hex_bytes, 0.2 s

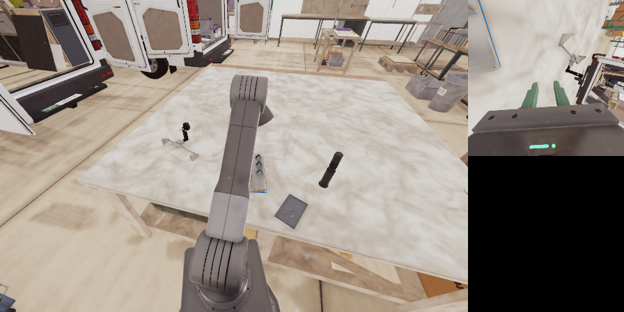R -8 602 813, -69 69 20, -71 -70 -6, 31. Base. Camera 736, 0 68 73, 100 0 0

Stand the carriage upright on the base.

7988E58E880A7B0A6DB82800800800
